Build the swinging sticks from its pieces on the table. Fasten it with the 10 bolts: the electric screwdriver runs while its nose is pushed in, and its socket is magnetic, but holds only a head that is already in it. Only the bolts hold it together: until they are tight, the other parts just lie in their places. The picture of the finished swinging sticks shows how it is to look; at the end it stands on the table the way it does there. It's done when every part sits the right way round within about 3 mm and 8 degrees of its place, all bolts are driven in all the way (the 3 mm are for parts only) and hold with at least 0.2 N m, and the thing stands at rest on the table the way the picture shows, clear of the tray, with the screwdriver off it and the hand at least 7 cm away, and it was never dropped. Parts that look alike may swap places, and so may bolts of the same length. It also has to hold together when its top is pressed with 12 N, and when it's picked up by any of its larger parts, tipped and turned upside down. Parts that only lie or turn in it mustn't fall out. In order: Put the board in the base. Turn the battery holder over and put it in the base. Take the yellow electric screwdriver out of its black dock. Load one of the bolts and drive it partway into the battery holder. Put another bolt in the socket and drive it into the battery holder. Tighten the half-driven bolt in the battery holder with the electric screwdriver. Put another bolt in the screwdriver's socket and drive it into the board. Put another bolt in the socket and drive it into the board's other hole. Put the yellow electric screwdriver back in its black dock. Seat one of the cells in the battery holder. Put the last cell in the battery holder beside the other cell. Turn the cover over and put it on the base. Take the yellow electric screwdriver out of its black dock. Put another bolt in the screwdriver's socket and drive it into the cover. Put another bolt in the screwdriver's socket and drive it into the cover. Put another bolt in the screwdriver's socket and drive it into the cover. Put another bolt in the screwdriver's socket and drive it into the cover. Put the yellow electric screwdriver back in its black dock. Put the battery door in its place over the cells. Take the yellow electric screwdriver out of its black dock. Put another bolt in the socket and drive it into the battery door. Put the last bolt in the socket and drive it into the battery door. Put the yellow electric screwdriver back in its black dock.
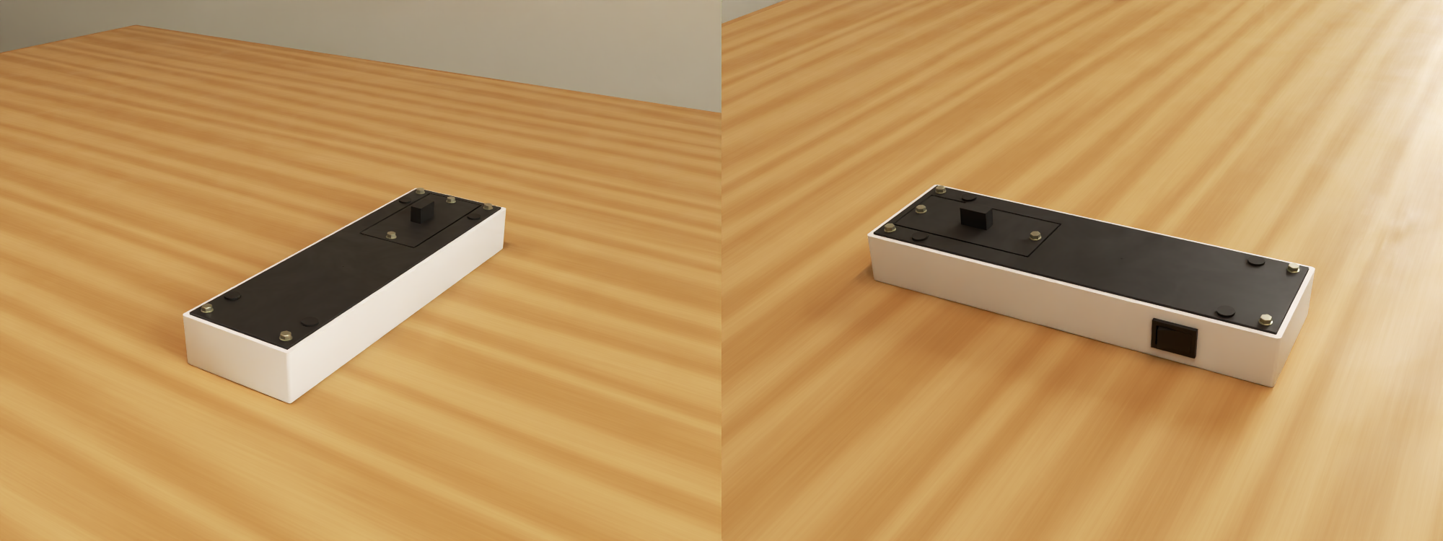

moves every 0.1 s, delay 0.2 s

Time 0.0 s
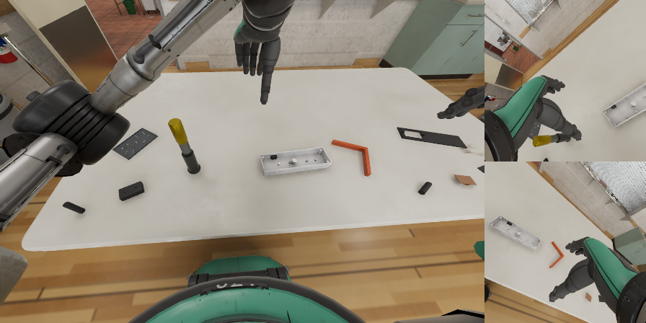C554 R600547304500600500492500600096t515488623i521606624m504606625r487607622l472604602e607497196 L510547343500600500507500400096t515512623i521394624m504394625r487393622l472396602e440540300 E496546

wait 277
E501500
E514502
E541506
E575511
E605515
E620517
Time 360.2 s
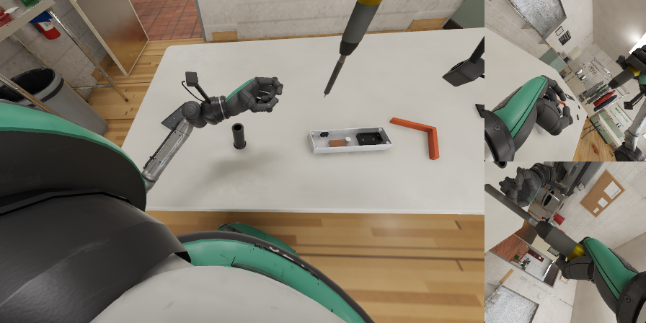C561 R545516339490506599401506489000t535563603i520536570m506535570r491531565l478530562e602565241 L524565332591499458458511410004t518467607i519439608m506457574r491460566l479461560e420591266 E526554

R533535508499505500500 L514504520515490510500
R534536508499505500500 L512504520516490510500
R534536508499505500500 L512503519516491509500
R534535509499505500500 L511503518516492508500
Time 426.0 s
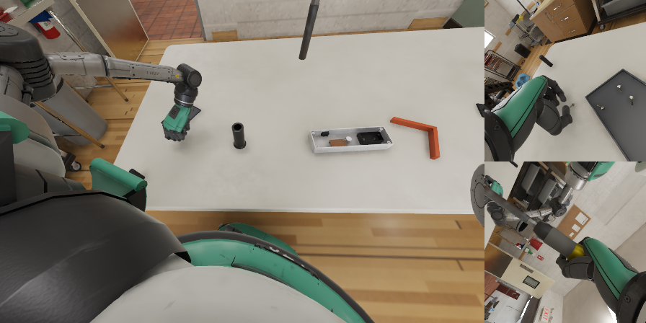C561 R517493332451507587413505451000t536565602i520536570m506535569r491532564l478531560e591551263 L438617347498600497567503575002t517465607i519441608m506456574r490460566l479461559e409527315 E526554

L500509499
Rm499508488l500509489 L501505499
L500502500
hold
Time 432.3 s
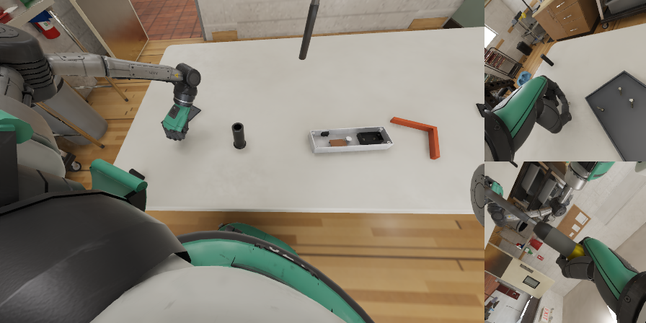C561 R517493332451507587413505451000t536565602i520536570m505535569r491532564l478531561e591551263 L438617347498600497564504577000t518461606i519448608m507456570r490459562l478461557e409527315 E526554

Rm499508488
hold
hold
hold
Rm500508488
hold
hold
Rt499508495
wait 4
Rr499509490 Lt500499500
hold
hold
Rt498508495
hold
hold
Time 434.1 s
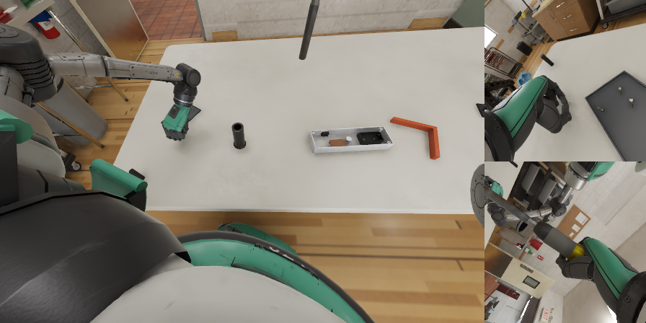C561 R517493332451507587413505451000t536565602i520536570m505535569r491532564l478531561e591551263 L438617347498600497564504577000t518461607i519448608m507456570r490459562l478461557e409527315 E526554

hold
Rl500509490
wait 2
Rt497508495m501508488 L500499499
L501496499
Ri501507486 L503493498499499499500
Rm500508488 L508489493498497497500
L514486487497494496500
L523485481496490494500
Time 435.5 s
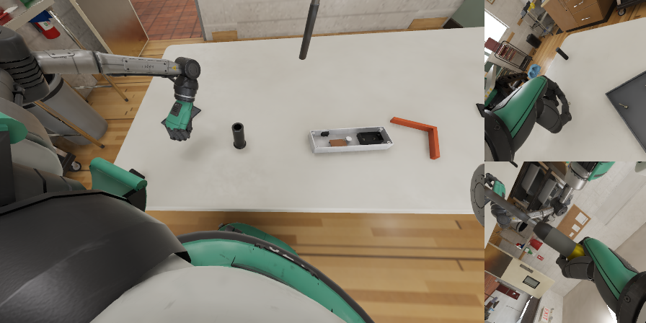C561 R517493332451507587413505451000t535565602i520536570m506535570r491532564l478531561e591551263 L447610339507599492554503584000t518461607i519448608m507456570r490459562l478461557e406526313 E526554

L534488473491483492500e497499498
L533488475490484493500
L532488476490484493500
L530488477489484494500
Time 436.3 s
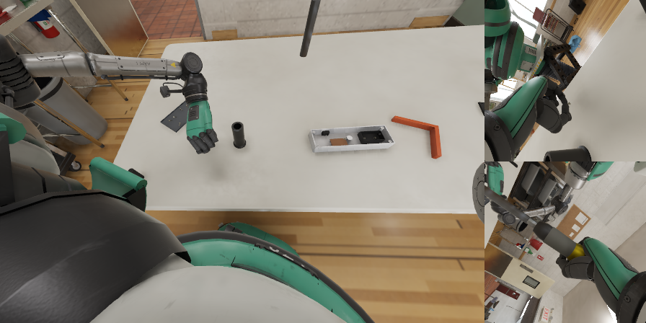C561 R517492332451507587413505451000t535565602i520536570m506535570r491532564l478531561e591550263 L472600319530593478517517597000t518461607i519448608m507456570r490459562l478461557e403526310 E526554

Ri502507486l499508489 L526489484487485497500
L525489485487485497500
Rm500508488 L524488486487485498500e501500500
L523489487486486499500
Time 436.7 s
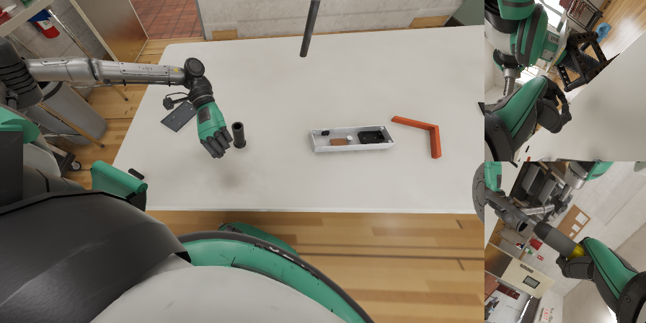C561 R517492332451507587413505451000t536565602i520536570m505535570r491532564l478531561e591550263 L485595311541586470495535593000t518460607i519448608m507456570r490459562l478461557e403528310 E526554

L522489488485486499500
L521490489485487500500
L519489492485487500500
L518490493485488500500
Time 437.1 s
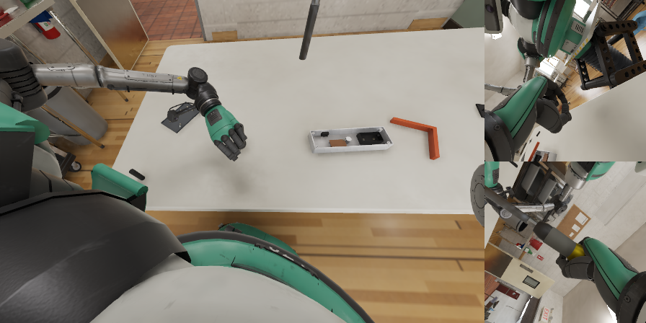C561 R517493332451507587413505451000t536565602i520536570m505535569r491532564l478531560e591551263 L495591306548579462478552582000t518460607i519448608m507456570r490459562l478461557e404529311 E526554

Rl500509489 L517491494484488500500
L517491495484488501500
L516491496484489501500
L515491498484490501500
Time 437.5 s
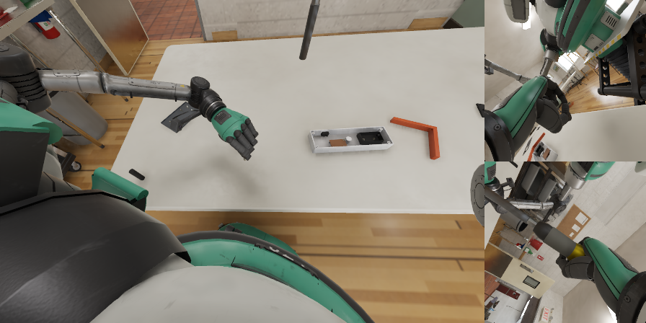C561 R517493332451507587413505451000t536565602i520536570m505535569r491532564l478531560e591551263 L502587302554571455465568565000t518460606i519448608m507456570r490459562l478461557e404531311 E526554

L514491499484490502500
Rt498508494 L513490499484490502500
L513490499483490502500
L512489501483491502500
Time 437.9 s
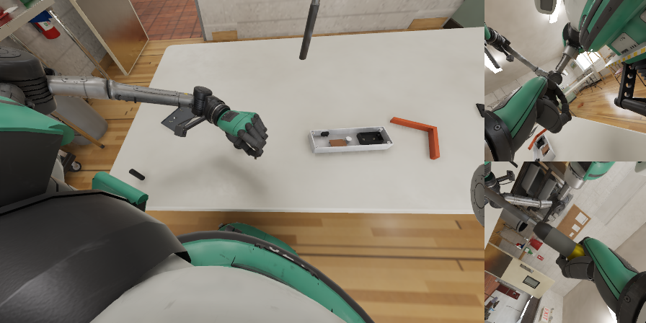C561 R517493332451507587413505451000t536565602i520536570m505535569r491532564l478531560e591551263 L509583301559562448455579542000t518460606i519448608m507456570r490459562l478461557e405533311 E526554

L511488502483492502500
L510487503482492502500
Rm501508488 L509487503482492502500
L509487504482492502500
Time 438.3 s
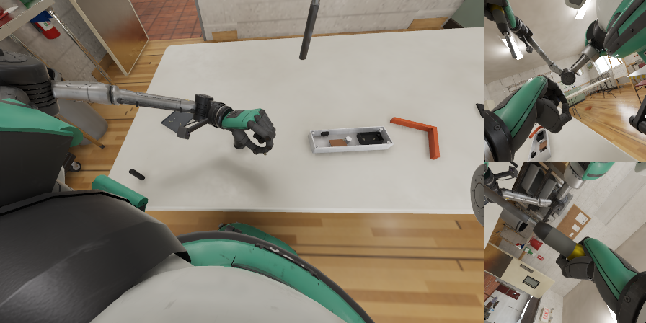C561 R517493332451507587413505451000t536566601i520536570m505535569r491532564l478531560e591551263 L514578301564551442448584516000t518460606i519448608m507456570r490459562l478461557e405534311 E526554

Rt498507496 L508487505482493502500e500499500
L508488505481493503500
Rm500508488 L507488505482494503500
Rl500509489 L507489506482494502500
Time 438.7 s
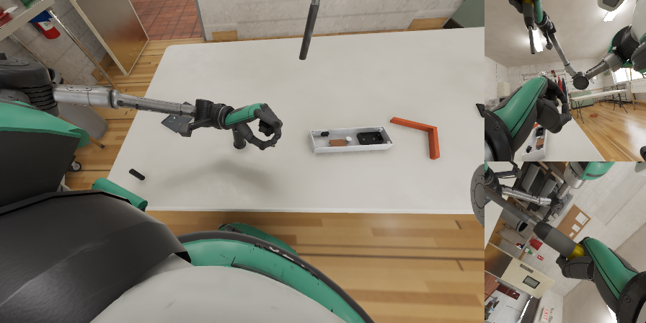C561 R517493332451507587413505451000t536566601i520536570m506535570r491532564l478531560e591551263 L518572303569538438445583489000t518460606i519448608m507456570r490459562l478461557e405535310 E526554

L506489507481494502500
L505490507481494502500
L505491507481495503500
L504492508481495503500
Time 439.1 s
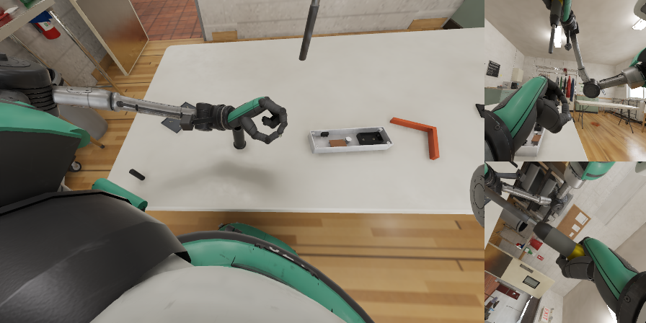C561 R517493332451507587413505451000t536565602i520536570m506535570r491532564l478531560e591551263 L521568305572526436443576467000t518460606i519448608m507456570r490459562l478461557e404536310 E526554

L504493508481496502500
L504494508481496502500
L504495508481496502500
L503495508481496502500
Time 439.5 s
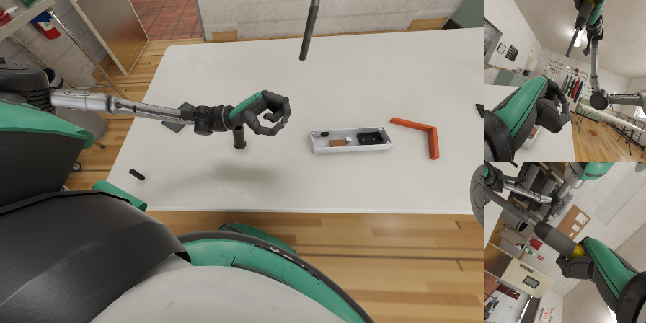C561 R517493332451507587413505451000t536565602i520536570m506535570r491532564l478531560e591551263 L523564309576510436444559442000t518460606i519448608m507456570r490459562l478461557e403536309 E526554

Rm499508488 L503496507481497502500
L502498507480497502500
L502500507480497502500
L502502507480497502500e500499501
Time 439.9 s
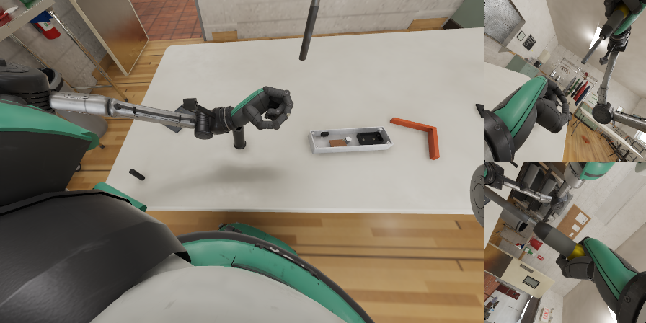C561 R517493332451507587413505451000t536565602i520536570m506535569r491532564l478531560e591551263 L525561312579495439445540426000t518460606i519448608m507456570r490459562l478461557e403537309 E526554

L502503507481498502500
Rm500508488 L501504507483498502500
L501503505485498501500
L501503503489498501500
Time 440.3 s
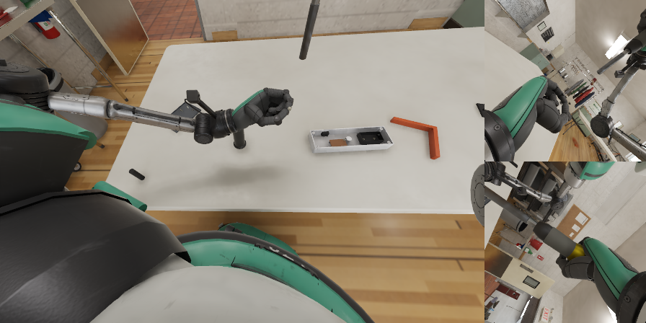C561 R517493332451507587413505451000t536565602i520536570m505535569r491532564l478531560e591551263 L526561315581482445447516417000t518460606i519448608m507456570r490459562l478461557e403536309 E526554

R500499499 L501502502493499501500
hold
hold
hold
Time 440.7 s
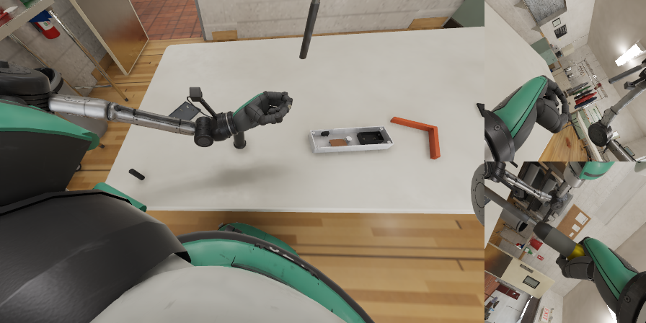C561 R517493332451507587413505451000t536565602i520536570m505535569r491532564l478531560e591551263 L526562317583475450449501414000t518460606i519448608m507456570r490459562l478461557e403537308 E526554

hold
hold
hold
Rm501508488
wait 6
Rm500508488
hold
hold
Lt499499499
hold
hold
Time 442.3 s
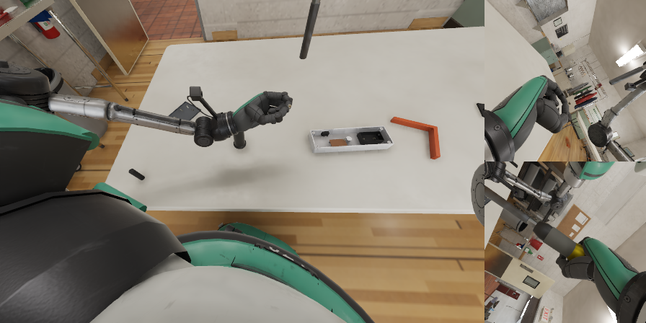C561 R517493332451507587413505451000t536565602i520536570m506535570r491532564l478531560e591551263 L526562318583474450449500414000t518460606i519448608m507456570r490459562l478461557e403537308 E526554

Rm499508488l500508490
hold
Ri502507485
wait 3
Lt501499500
Rm500508487
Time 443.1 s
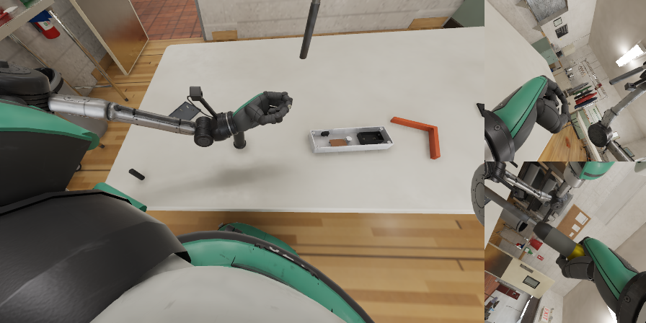C561 R517493332451507587413505451000t536565602i520536570m505535569r491532564l478531561e591551263 L526562318583474450449500414000t517460606i519448608m507456570r490459562l478461557e403537308 E526554

hold
hold
hold
hold
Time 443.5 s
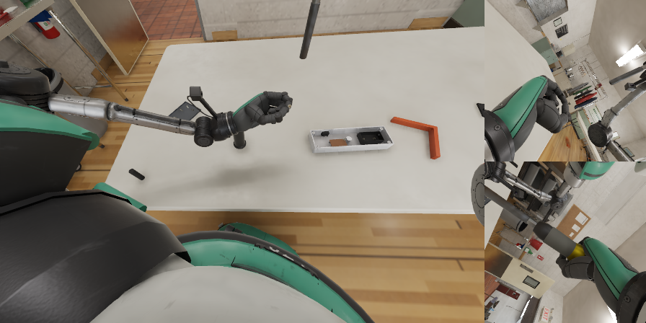C561 R517493332451507587413505451000t536565602i520536570m505535569r491532564l478531561e591551263 L526562318583474450449500414000t518460606i519448608m507456570r490459562l478461557e403537308 E526554

R500500499
R501503499500502500500
R502509500500506500500m501508488
R503516501499510500500
R504522501499513500500
R505528500500516500500
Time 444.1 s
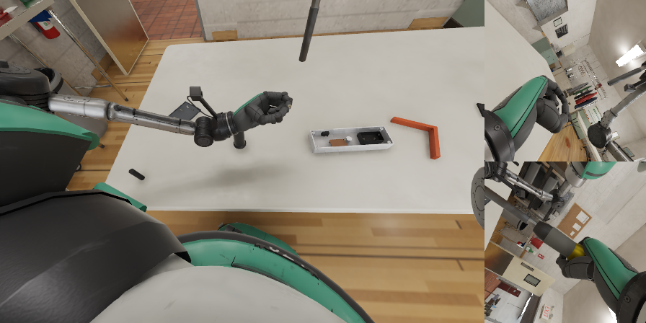C561 R517494332453506588412505453000t536565602i520536570m505535569r491532564l478531561e592552261 L526562318583474450449500414000t518460606i519448608m507456570r490459562l478461557e403537308 E526554

R505530500500517500500m500508488
R505530500500516500500
R504526500500513500500
R503521500500509499500
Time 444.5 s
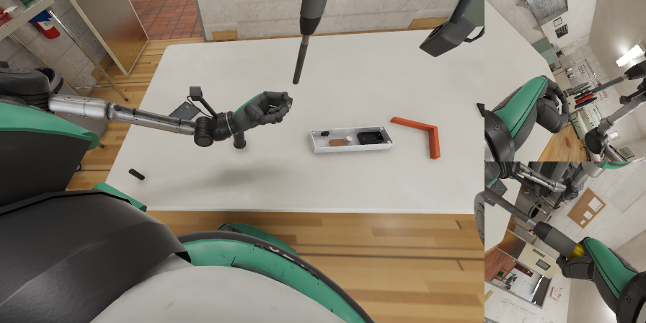C561 R520504333471506595405505471000t536565602i520536570m506535569r491532564l478531561e595559254 L526562318583474450449500414000t518460606i519448608m507456570r490459562l478461557e403537308 E526554

R501516500499505500500
R501510500499503500500
R500506500l499508490 L500499499
Ri502507486
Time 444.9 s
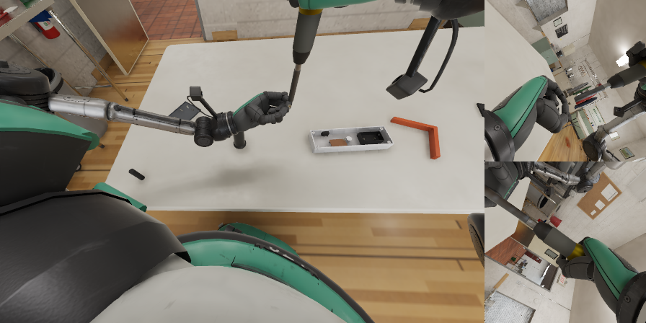C561 R522514333487505599401505487000t536565602i520536570m506535569r491532564l478531560e596565249 L526562318583474450449500414000t518460606i519448608m507456570r490459562l478461557e403537308 E526554

hold
Rm499508488
Rl500509490
hold
hold
Rm500508488
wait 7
Rl500509490
hold
hold
Ri501507486
hold
hold
hold
hold
Rm501508488
hold
hold
hold
hold
hold
Ri502507486m500508488
hold
hold
hold
hold
hold
R500499499499499500500
R499500498499495500500
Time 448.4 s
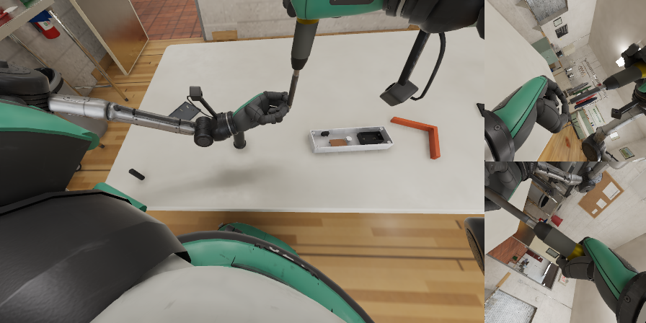C561 R522516334488506599401505488000t536565602i520536570m506535569r491532564l478531560e596566248 L526562318583474450449500414000t518460606i519448608m507456570r490459562l478461557e403537308 E526554

R497500498499492500500m499508489
R497500498499491500500
hold
hold
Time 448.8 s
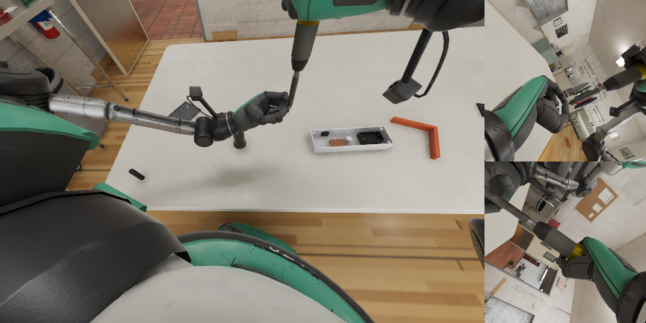C561 R521516333481506598402505481000t536565602i520536570m505535570r491532564l478531560e597565248 L526562318583474450449500414000t518460606i519448608m507456570r490459562l478461557e403537308 E526554

hold
R500500499
hold
Rm500508488
R500500500
R499501500
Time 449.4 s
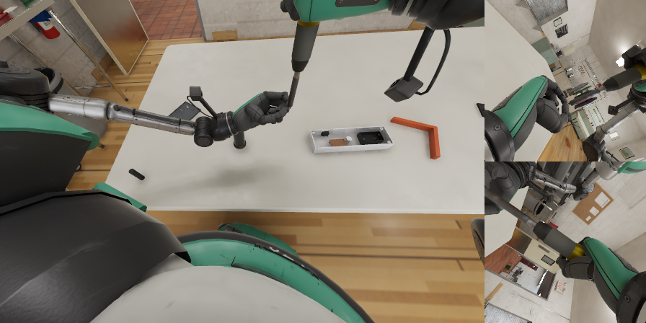C561 R521517333478506597403505478000t536565602i520536570m505535570r491532564l478531560e597565247 L526562318583474450449500414000t518460606i519448608m507456570r490459562l478461557e403537308 E526554

hold
hold
R500500499
R501501499
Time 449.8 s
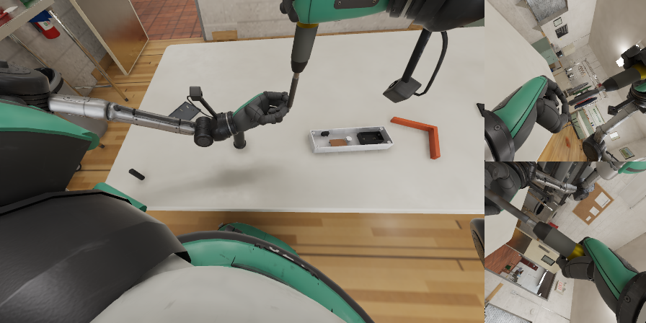C561 R520517333478506597403505478000t536565602i520536570m505535570r491532564l478531560e597565247 L526562318583474450449500414000t518460606i519448608m507456570r490459562l478461557e403537308 E526554

Rm501508488
R500499499
hold
hold
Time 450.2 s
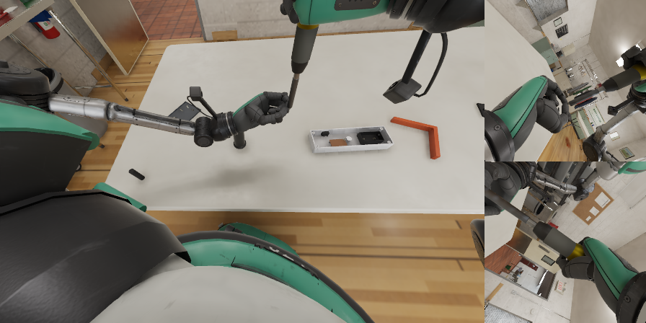C561 R521517333478506597403505478000t536565602i520536570m505535570r491532564l478531560e597566247 L526562318583474450449500414000t517460606i519448608m507456570r490459562l478461557e403537308 E526554

hold
Rm500508488
Rt497507496
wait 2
R500500500
hold
Lr500500501
Lm500500501
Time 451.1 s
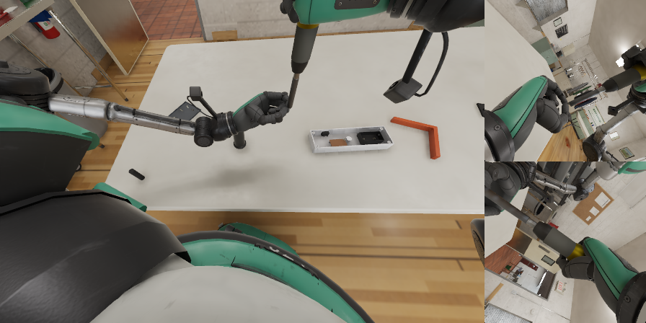C561 R520517333478506597403505478000t535565602i520536570m506535569r491532564l478531560e597565247 L526562318583474450449500414000t517460606i519448608m507456570r490459562l478461557e403537308 E526554

Rt498508495 Li500501499
hold
Rm499508488 Ll501500501
Lr500501501
hold
R500498499m500508488
R500495499
R500492499 Lm500500501
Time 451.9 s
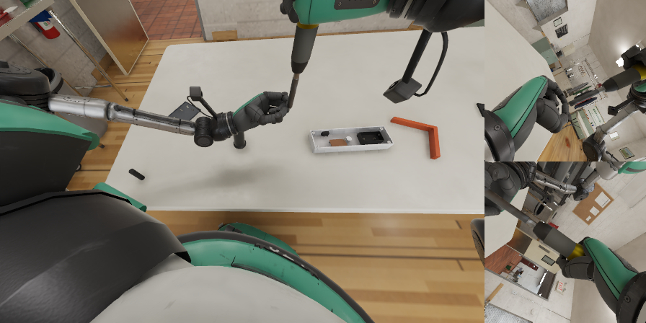C561 R520517333478507597403505478000t535565602i520536570m505535569r491532564l478531560e597565247 L526562318583474450449500414000t517460606i519448608m507456571r490460564l479461558e403537308 E526554

R500488500t499508495
R500488500
R500490500
R500494499
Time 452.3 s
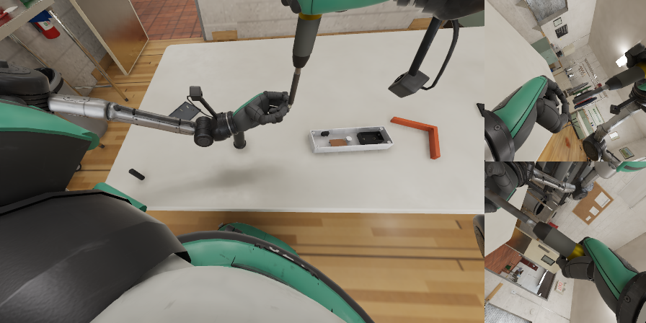C561 R521515333478506597403505478000t536565602i520536570m505535569r491532564l478531560e597564249 L526562317583474450449500414000t518460606i519448608m507457572r490460564l479461558e403537308 E526554

hold
hold
hold
Rt498508495 L500500500
hold
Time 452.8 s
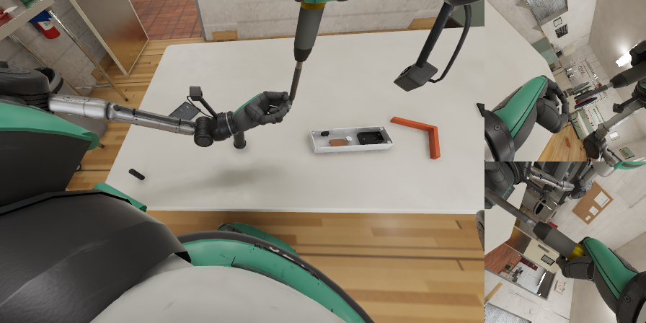C561 R521512333478506597403505478000t536565602i520536570m505535569r491532564l478531560e597563250 L526562318583474450449500414000t518460606i519448608m507457572r490460564l479461558e403537308 E526554

hold
L500500499
Ri502507485
Rm501508488
hold
hold
Rm500508488
Lm500500499r500500499l500500499
Rt497508494
hold
Lm500500499r500499499
hold
hold
hold
Rt498507496
hold
hold
hold
hold
hold
Rm499508488
hold
hold
Rm500508488
hold
hold
hold
hold
Ri502507486
hold
Rl500509491
hold
Rt499507496
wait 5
Rt498507495m501508488
hold
hold
hold
hold
Rm500508488
hold
Rr500509490
hold
hold
Rt497507496
Rl499508490
hold
Rm499508488
hold
Rt498507496
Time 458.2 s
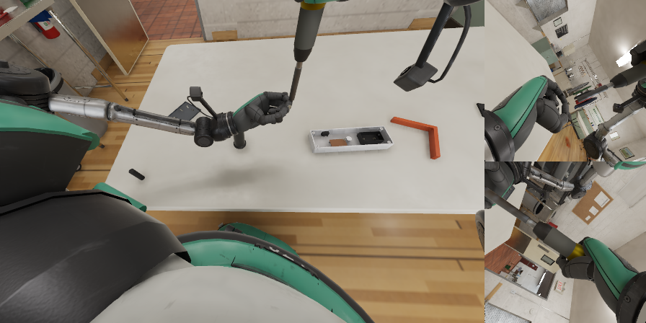C561 R521512333478506597403505478000t536565602i520536570m506535570r491532564l478531560e597563250 L526562317583474450449500414000t518460606i519448608m507457570r490459563l479461557e403537308 E526554

Ri501507486l500509490
hold
Rr499509490
Rm500508488
hold
hold
hold
Rl500509490
hold
hold
Rm501508488
hold
Ri502507486
hold
hold
hold
hold
hold
Rm500508487
Rt499507495
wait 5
Rm499508488
Rt498507496
hold
Rm500508488
hold
Rr499509489
hold
hold
hold
Lt500498499
hold
Rt497507495
Lt500499499
hold
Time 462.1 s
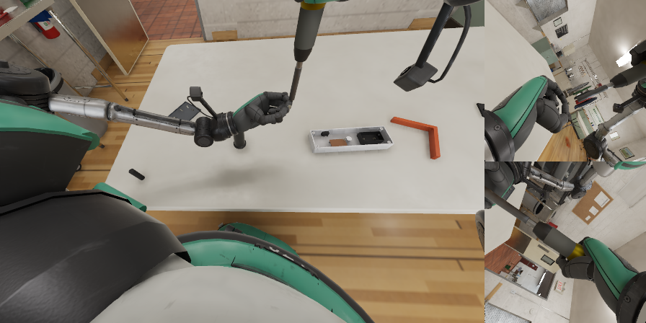C561 R521512333478506597403505478000t536565602i520536570m505535569r491532564l478531560e597563250 L526562317583474450449500414000t517460606i519447608m507457570r490459563l479461557e403537308 E526554

Rr499509490
Rt498507496
hold
hold
Rm501508488
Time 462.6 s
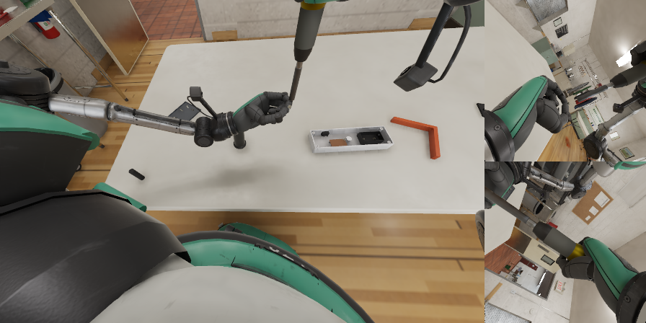C561 R521512333478506597403505478000t536565602i520536570m505535569r491532564l478531560e597563250 L526562317583474450449500414000t517460606i519448608m507457570r490459563l479461557e403537308 E526554

hold
hold
hold
hold
Rm500508488
hold
hold
Rr500509490
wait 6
Rt499507496
Rm499508489
hold
hold
hold
Rr499509490
hold
hold
Rm500508489
hold
Rt498508495
Rl501509491 Li500502499
hold
Rm501508488
hold
hold
Rl500509491
Rt497508495
Rm500508488
hold
Rl499508490
hold
hold
hold
hold
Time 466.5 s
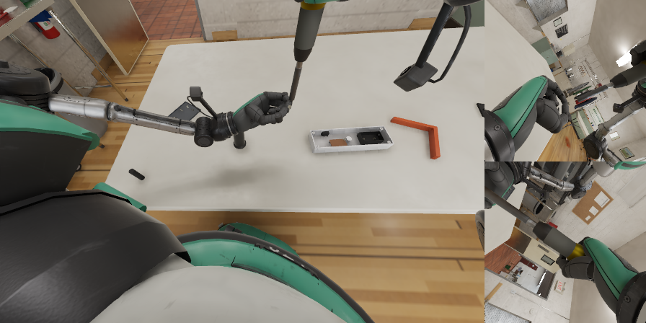C561 R521512333478506597403505478000t536565602i520536570m506535570r491532564l478531560e597563250 L526562317583474450449500414000t517460606i519448608m507457570r490459563l479461557e403537308 E526554

hold
hold
Rl500509491
Rm499508488
hold
Rt498508494
Rm500508488
hold
hold
hold
hold
Rt498507496
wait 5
Ri502507485
Rm501508488l500509490
hold
Rr499509489
hold
Rm500508488
R500501500
R500503500
R500506500
R500507500t499507496
R500507500
R500505500
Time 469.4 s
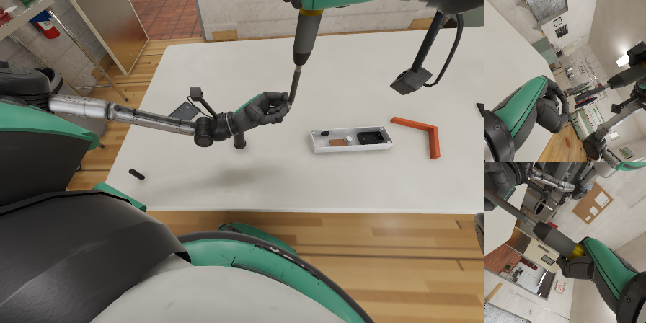C561 R521514333478506597403505478000t536565602i520536570m506535569r491532564l478531560e597563249 L526562317583474450449500414000t517460606i519448608m507457570r490459563l479461557e403537308 E526554

hold
R500500500t498507495 L500499500
hold
hold
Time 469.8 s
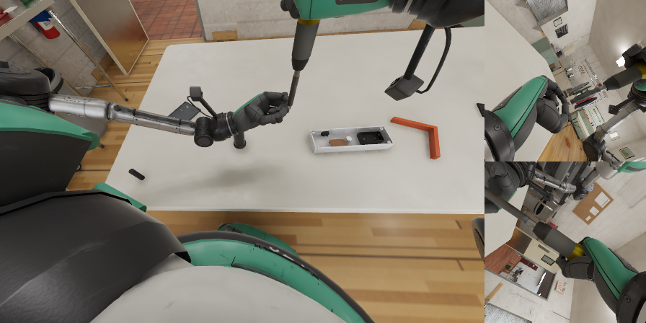C561 R521516333478506597403505478000t536565602i520536570m506535569r491532564l478531560e597565248 L526562318583474450449500414000t517460606i519448608m507457570r490459563l479461557e403537308 E526554

hold
hold
hold
Rm499508488
Rr500509490
hold
hold
Ri502507486
Rt497506496
Rm500508488
hold
hold
hold
hold
hold
hold
Rm501508487r499509490
hold
Rt498507496
hold
Rm500508488
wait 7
Rt499507496
hold
hold
hold
R500501499t498508495
hold
R500501499m499508488
R500501500i501507486
hold
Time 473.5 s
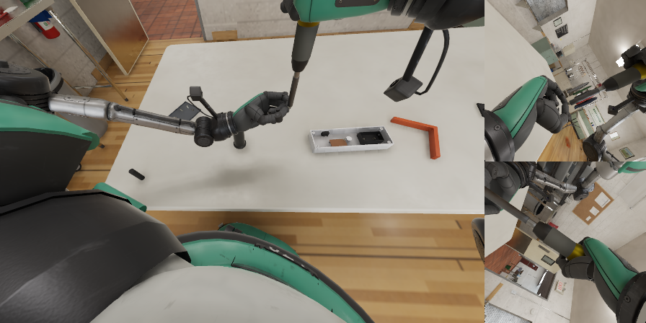C561 R521517333478506597403505478000t536565602i520536570m506535569r491532564l478531560e597565247 L526562318583474450449500414000t517460606i519448608m507457570r490459563l479461557e403537308 E526554

Rm500508488
R501500500
hold
R500501500
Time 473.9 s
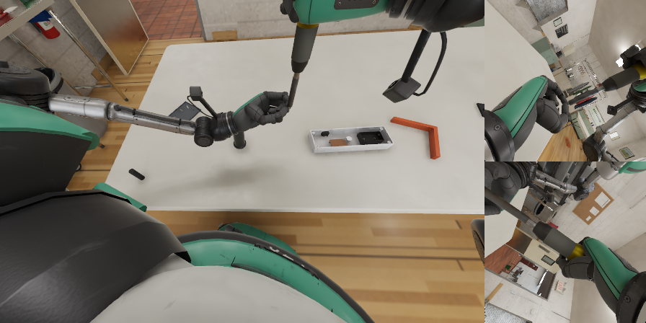C561 R521517333478506597403505478000t536565602i520536570m505535569r491532564l478531560e597565247 L526562318583474450449500414000t517460606i519448608m507457570r490459563l479461557e403537308 E526554

R499501499 Lt501498500
hold
R500500499
Rt497507495
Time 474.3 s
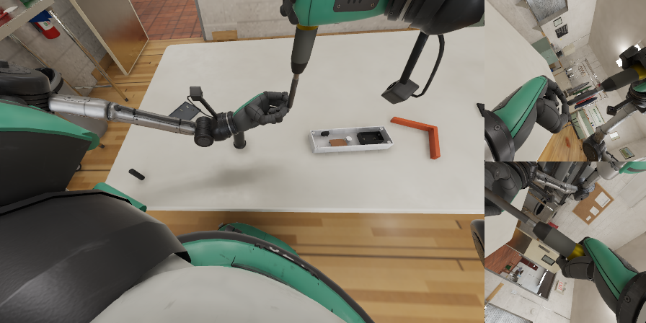C561 R521518333478506597403504478000t536565602i520536570m505535569r491532564l478531560e597566247 L526562318583474450449500414000t517460606i519448608m507457570r490459563l479461557e403537308 E526554

R500501500i502507486 Lt501499499
hold
R500499499t498507496
hold
Rl500509491
Rm501508488
hold
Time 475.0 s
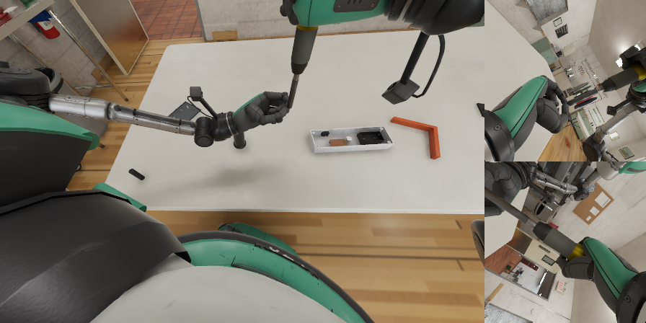C561 R521518333478507597403504478000t535565602i520536570m505535569r491532564l478531560e597566247 L526562318583474450449500414000t517461606i519448608m507457570r490459563l479461557e403537308 E526554

hold
hold
hold
hold
hold
Rm500508489
hold
hold
hold
Rl499508491
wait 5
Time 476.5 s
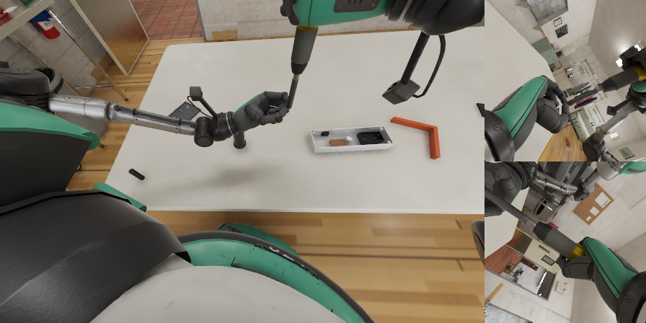C561 R521518333478507597403505478000t535565602i520536570m506535569r491532564l477531560e597566247 L526562318583474450449500414000t517461606i519448608m507457570r490459563l479461557e403537308 E526554

Rm500508488
Rt499507496l500509490
hold
hold
Rl500509490
Li500501500
Rt498507495 Lm499500501r500500501
hold
Rl500509490
R500500500501500500500 Lt500499500m500500501l500500501
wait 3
R500499500i503507486
